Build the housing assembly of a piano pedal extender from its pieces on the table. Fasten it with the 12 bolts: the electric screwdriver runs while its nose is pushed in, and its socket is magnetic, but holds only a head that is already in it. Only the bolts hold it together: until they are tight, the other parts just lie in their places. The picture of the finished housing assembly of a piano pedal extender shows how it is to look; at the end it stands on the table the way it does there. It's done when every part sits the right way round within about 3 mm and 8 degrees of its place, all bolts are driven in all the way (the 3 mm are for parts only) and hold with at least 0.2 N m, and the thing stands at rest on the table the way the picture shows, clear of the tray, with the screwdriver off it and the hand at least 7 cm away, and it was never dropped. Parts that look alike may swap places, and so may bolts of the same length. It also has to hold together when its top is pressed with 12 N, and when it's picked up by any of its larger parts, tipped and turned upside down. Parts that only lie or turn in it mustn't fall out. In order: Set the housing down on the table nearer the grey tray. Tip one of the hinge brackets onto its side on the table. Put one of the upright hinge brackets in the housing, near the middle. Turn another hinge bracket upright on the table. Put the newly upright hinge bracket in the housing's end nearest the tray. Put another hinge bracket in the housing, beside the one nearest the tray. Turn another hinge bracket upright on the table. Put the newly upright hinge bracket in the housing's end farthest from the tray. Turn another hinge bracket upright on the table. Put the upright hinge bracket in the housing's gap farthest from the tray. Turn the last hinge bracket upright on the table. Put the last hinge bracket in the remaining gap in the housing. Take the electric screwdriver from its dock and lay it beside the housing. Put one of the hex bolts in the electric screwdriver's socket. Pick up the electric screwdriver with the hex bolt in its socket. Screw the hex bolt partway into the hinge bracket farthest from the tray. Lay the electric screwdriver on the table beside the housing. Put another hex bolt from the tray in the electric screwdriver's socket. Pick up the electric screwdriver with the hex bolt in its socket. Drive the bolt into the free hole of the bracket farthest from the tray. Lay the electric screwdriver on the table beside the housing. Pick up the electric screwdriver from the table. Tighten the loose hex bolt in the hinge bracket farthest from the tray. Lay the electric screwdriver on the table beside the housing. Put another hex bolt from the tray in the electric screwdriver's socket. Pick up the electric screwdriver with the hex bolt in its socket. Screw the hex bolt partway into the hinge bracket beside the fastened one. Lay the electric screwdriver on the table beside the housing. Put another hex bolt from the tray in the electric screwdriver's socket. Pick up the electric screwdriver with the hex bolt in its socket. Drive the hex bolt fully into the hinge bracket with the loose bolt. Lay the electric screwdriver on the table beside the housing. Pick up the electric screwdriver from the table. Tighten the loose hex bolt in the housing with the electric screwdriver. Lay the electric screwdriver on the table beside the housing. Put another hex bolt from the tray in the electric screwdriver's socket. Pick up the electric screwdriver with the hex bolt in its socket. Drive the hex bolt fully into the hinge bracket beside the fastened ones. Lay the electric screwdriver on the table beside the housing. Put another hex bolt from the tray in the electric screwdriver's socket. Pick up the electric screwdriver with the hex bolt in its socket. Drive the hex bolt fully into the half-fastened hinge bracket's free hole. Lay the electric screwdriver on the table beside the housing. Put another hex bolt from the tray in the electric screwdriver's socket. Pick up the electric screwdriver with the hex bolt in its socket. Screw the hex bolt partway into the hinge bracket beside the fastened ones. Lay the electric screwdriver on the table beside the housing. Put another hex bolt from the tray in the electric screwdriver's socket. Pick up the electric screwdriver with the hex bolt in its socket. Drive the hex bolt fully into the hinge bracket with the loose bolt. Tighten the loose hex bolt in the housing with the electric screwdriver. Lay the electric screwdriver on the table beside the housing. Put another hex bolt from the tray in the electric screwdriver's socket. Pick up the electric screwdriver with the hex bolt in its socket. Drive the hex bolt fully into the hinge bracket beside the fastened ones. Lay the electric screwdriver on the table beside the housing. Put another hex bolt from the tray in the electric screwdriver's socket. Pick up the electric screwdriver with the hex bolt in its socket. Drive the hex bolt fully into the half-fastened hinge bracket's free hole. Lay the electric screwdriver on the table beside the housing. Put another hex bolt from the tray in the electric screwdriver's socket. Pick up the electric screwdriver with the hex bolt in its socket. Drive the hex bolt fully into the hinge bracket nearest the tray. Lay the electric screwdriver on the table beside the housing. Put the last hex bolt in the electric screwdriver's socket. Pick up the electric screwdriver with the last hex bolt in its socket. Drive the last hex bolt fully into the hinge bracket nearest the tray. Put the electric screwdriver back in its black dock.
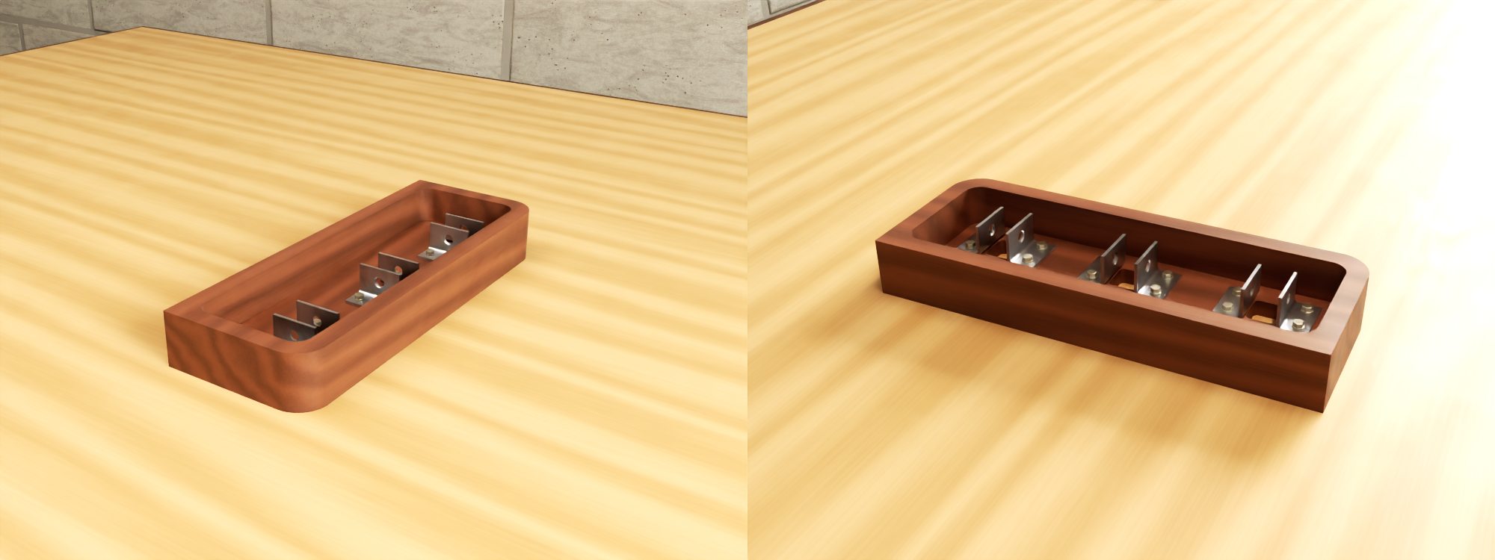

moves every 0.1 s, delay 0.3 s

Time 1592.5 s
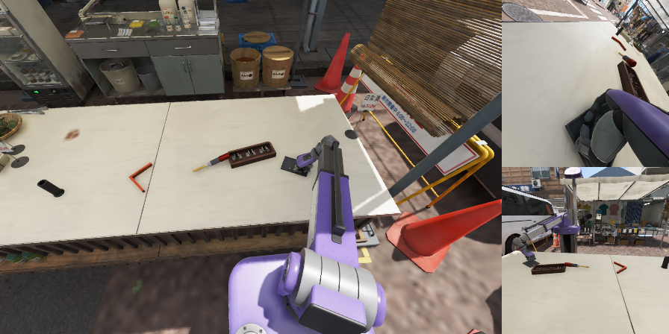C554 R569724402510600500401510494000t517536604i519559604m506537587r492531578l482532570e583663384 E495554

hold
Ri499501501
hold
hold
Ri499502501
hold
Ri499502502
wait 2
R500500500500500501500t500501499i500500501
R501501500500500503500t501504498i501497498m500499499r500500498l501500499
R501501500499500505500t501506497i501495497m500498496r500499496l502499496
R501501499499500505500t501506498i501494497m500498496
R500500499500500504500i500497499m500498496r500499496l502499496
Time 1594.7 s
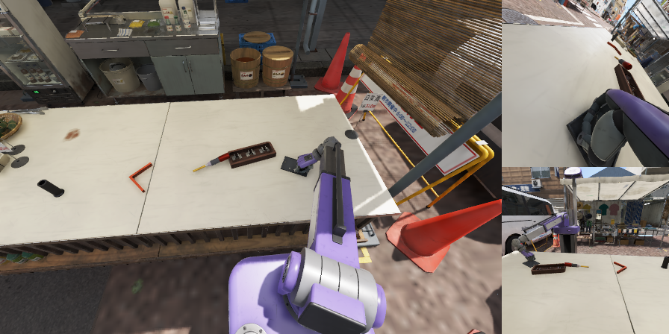C554 R569725402503600500400503494000t518543602i520554602m506533578r492529570l484530561e586666385 E495554

Rm500500497l500501499
Rt501504498m500500497l500501499
R500496499t501503498i501497498m500501498r500501498
R500493499t500501499i500498499m500501500l501500501
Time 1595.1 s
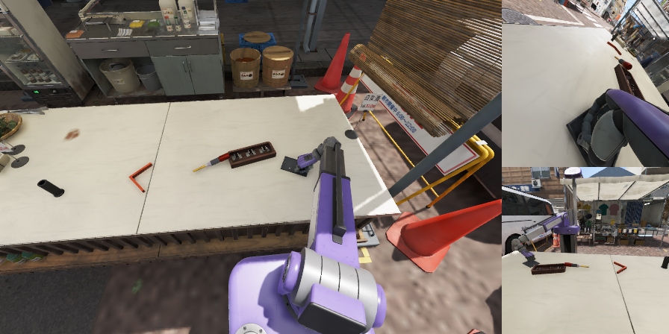C554 R569725402503600500400503494000t518543603i520554602m507532573r492528566l484530558e586666385 E495554

R501489501m500501502l501500502
R502488505m500500503r499501500l500500503
R502489508m500500503r499501501l500500503
R502492509t500502499l500500503
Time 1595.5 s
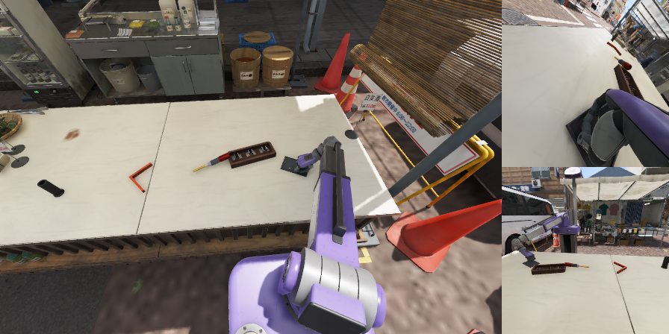C554 R569724402503600500400503494000t518543603i520554602m507532570r492529565l483531557e586665385 E495554

R502495506
Rm500500501
hold
hold
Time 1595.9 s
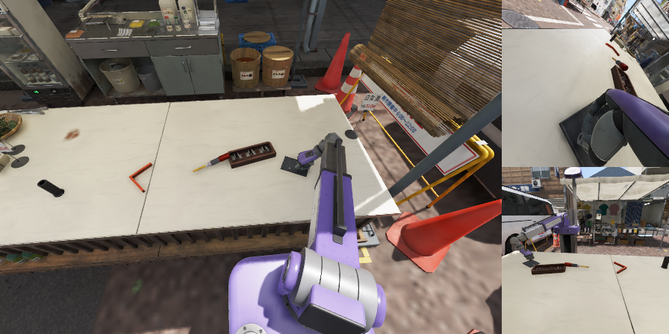C554 R569720405503600500400503494000t518542603i520554602m507533574r492530567l483531559e587662387 E495554

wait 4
R495495500500501500500
R487489499500503500500
R473485498501505501500
R460486497501507501500
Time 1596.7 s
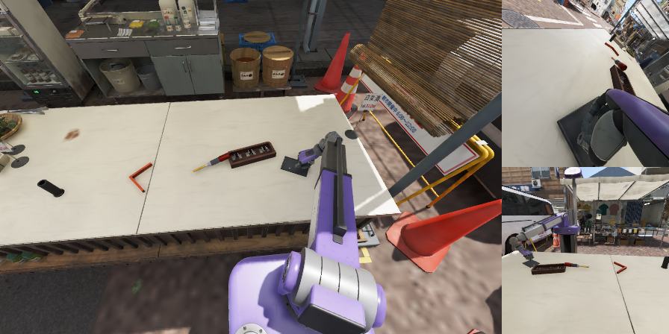C554 R570720406503600500400503494000t518543603i520554602m507533574r492530567l483531559e587661388 E495554

R450488497501508501500
R446490498501510501500
R443491498501512502500
R443492498501513502500
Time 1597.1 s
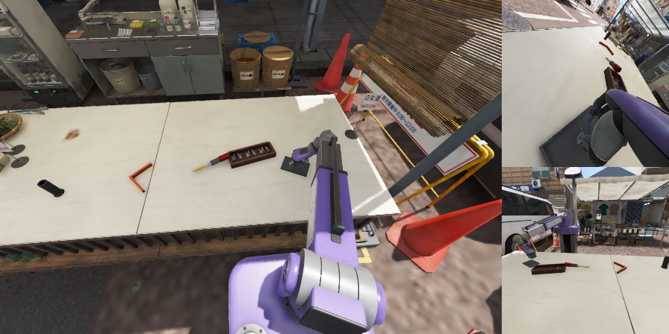C554 R558715405502600500400502501000t518543603i520554602m507533574r492530567l483531559e580658386 E495554

R442494498501514502500
R441496498501515502500
R441498497502515502500
R442498496502516502500
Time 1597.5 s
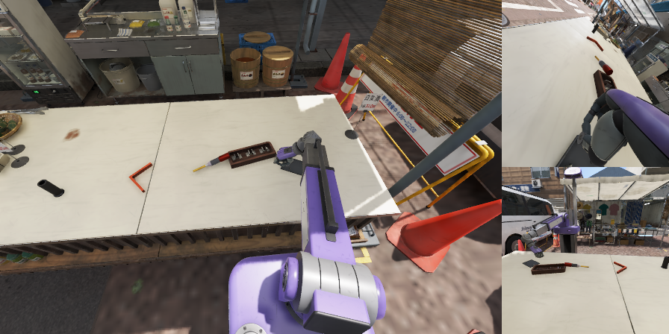C554 R537712405501600500401501516000t518543603i520554602m507533574r492530567l483531559e562655380 E495554

R443497496502517501500
R443498498502517501500
R441498498503517502500
R440499496503517502500
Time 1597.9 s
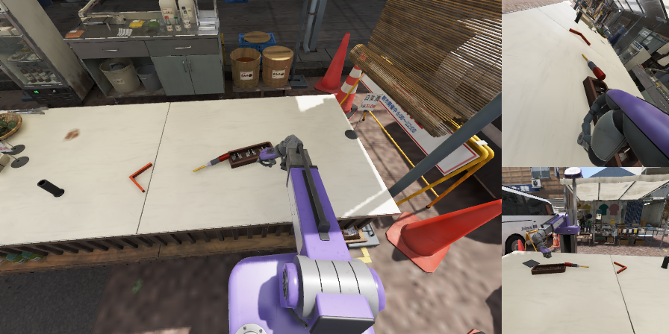C554 R515711404500600501407500536000t518543603i520554602m507533574r492530567l483531559e543654373 E495554

R441499495503518502500
R440500496503518501500
R442500498503518501500
R443500499502517501500
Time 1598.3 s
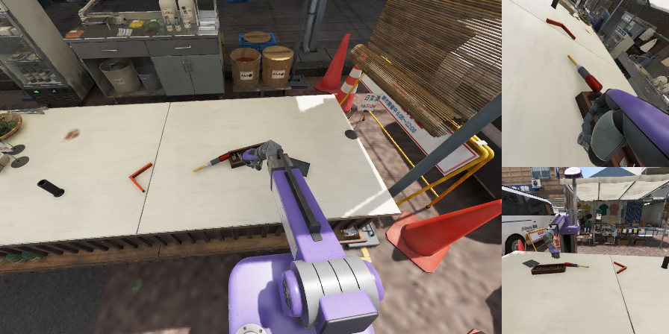C554 R493711403500600503417498556000t518543603i520554602m507533574r492530567l483531559e524653366 E495554

R444501498502517501500
R442501497502516501500
R440503496503516501500
R440504497503515501500
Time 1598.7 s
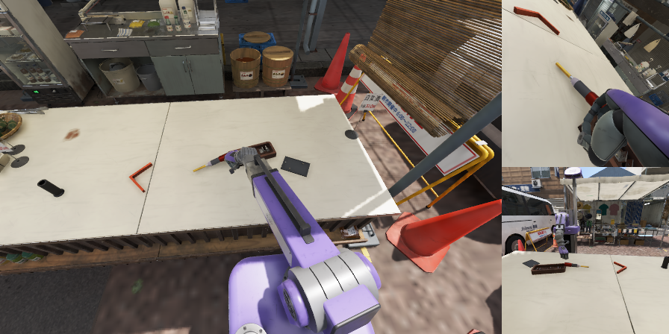C554 R471711402501600505432497573000t518543603i520554602m507533574r492530567l483531559e503654359 E495554

R442505497502515501500
R442505498502514500500
R442506497502513500500
R441509496502512500500
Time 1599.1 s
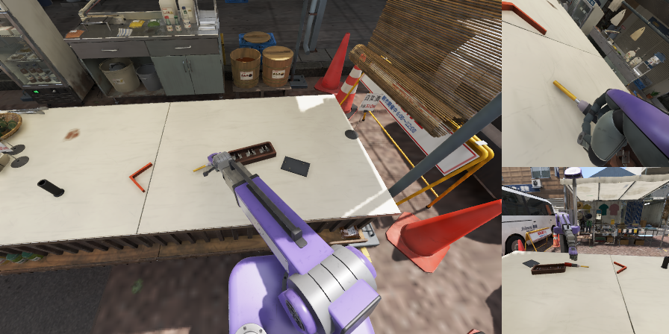C554 R449713401502600507449495586000t518543603i520554602m507533574r492530567l483531559e481656355 E495554

R446511497501510501500
R454513499501508501500
R467514500501506500500
R479516500501504500500
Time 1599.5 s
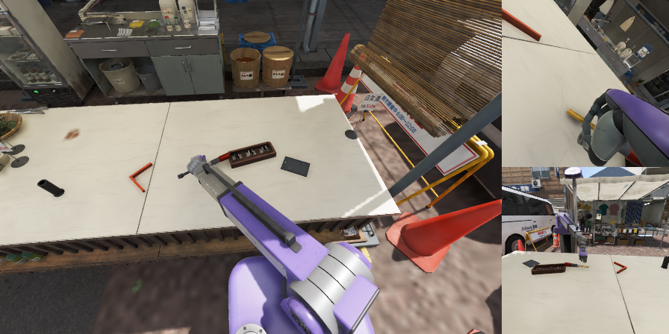C554 R427716400505599509464493593000t518543603i520554602m507533574r492530567l483531559e457659353 E495554

R490512500
R497506500500501501500
hold
R501499499
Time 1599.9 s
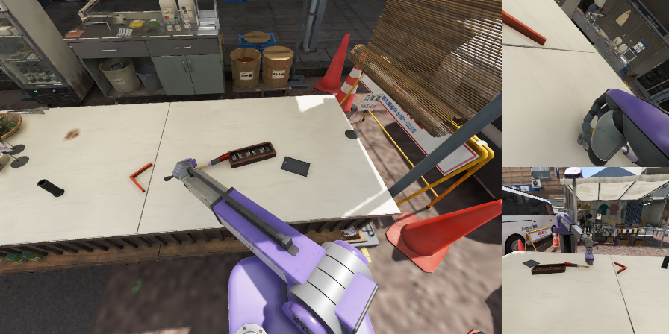C554 R415722400505599510471492595000t518543603i520554602m507533574r492530567l483531559e441665353 E495554

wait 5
R502500501
R505502505
R508503506
R508504505
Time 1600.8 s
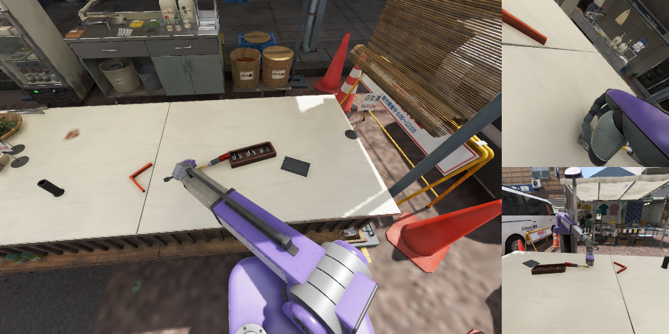C554 R414723400505599509472492596000t518543603i520554602m507533574r492530567l483531559e440667353 E495554

R506503502
hold
R501498500
hold
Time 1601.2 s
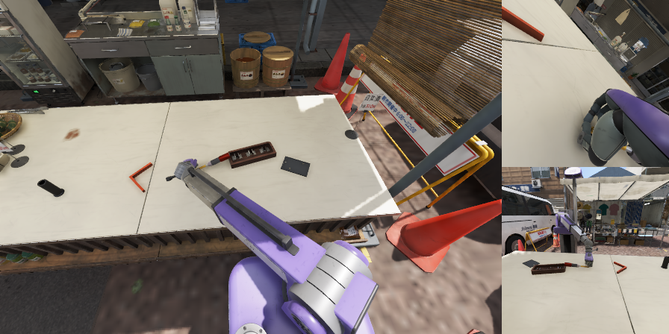C554 R416724402505599509472492596000t518543603i520554602m507533574r492530567l483531559e442668355 E495554

hold
R501500499
hold
R503500500
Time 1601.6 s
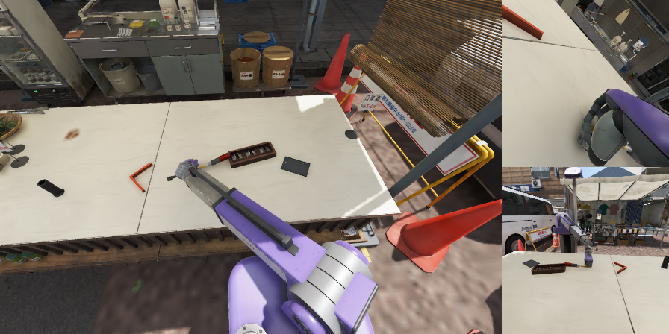C554 R416725402505599509472492596000t518543603i520554602m507533574r492530567l483531559e442668355 E495554

R504499501
hold
R502499500
R502500500500499500500
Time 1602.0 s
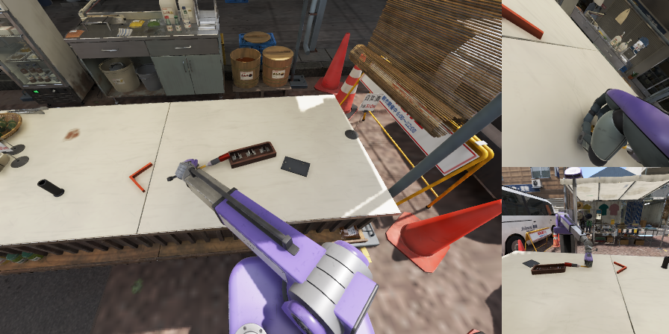C554 R417725402505599509472492596000t518543603i520554602m507533574r492530567l483531559e443668355 E495554

R502499501500498500500
R502499501500496500500
R501499501500494500500
R501500500501492500500
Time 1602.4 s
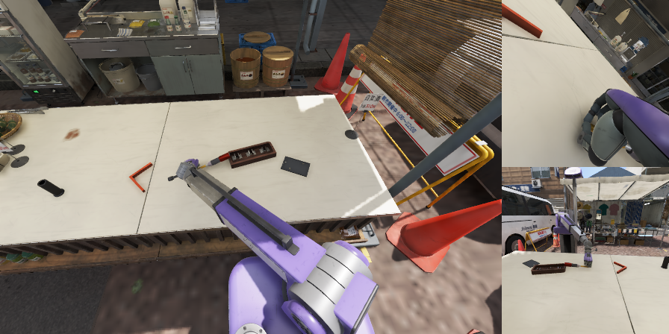C554 R417725403505599509471492596000t518543603i520554602m507533574r492530567l483531559e443668355 E495554

R502500499502492500500
R502499499503494499500
R502499500503497499500
R502499500503499498500
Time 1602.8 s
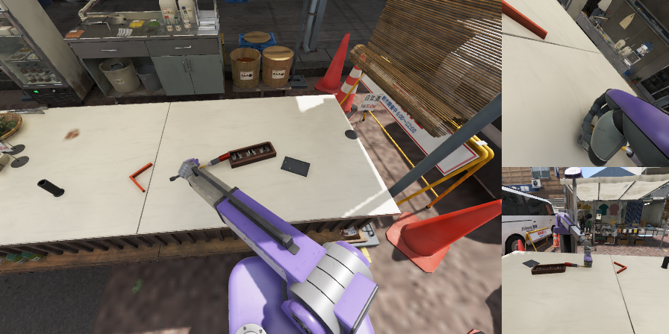C554 R418725403504599510465492593000t518543603i520554602m507533574r492530567l483531559e445669356 E495554

R502499500502500496500
R501500500498502494500
R501500500493503491500
R501499501489504491500
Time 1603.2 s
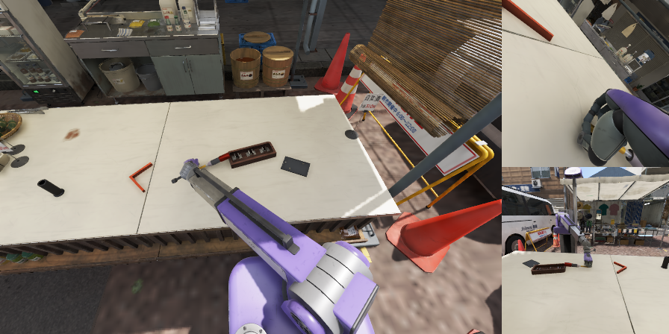C554 R418725403505599514459489591000t518543603i520554602m507533574r492530567l483531559e446669355 E495554

R500499501487504491500
R501499501486504492500
R501499501486503493500
R501499501486503494500
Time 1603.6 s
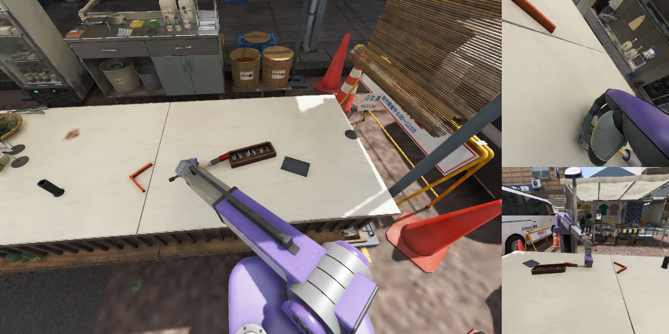C554 R418725403516599507462500592000t518543603i520554602m507533574r492530567l483531559e441667358 E495554

R501499501486503494500
R501499501486504494500
R501499500487504495500
R501499500491502497500
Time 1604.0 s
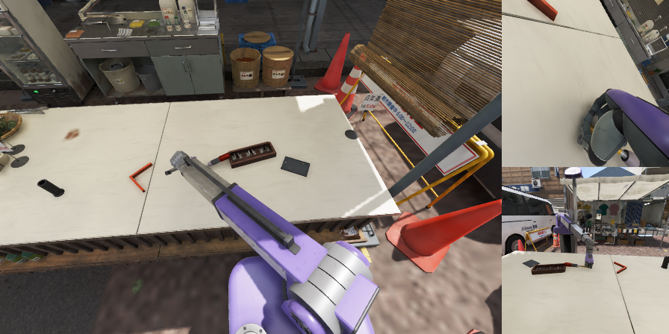C554 R419725403525596488467520592000t518543603i520554602m507533574r492530567l483531559e436663367 E495554

R501499500495501499500r500500499
R501499499503500504500t500501500i500499500r500500499
R501499499510499510500t500499500i500501500r500500499l500500499
R502499498512498512500r499500500l500500499
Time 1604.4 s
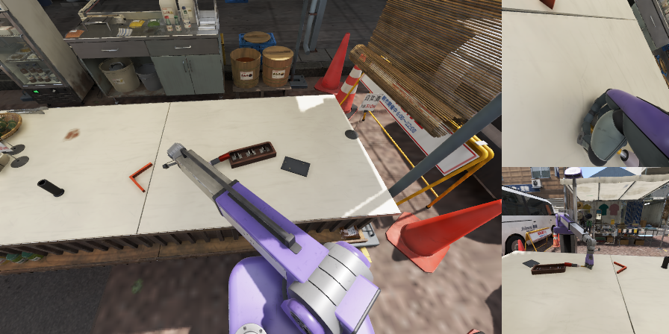C554 R419725402530591472472537589000t518542603i520554602m507533574r492530567l483531559e431661375 E495554

R501499498510498511500t500499500r499500500l500500501
R501499498508499510500t500498501i500502501r500501500l500500501
R501499498507499510500t500497500i499503501r501500500
R501499498509498511500t500496500i499504501
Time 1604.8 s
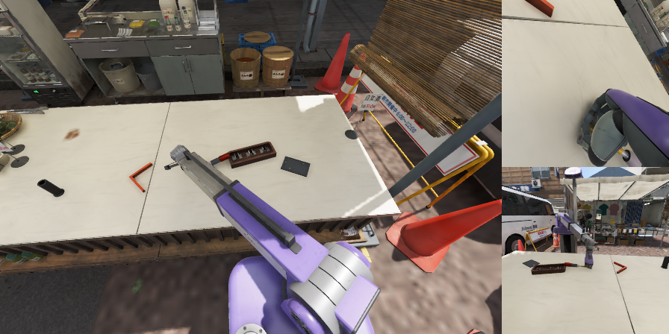C554 R419725402522595479468527591000t518542603i520554602m507533574r492530567l483531559e436662371 E495554

R501499498511497511500t500498500
R501499498509498509500
Rt500499500i500502501m500501503r499500503l500500502
hold
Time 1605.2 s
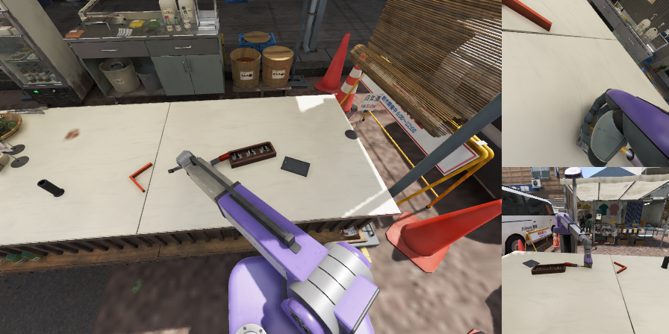C554 R418725402510599490464513592000t518539603i519557603m507533574r492530568l482531559e443664365 E495554

Rt500498500i500502501r499500505l501500505
Rm499501503r500500504l501500505
Ri499502501m499501506r500501503
Rm500501503r500501502
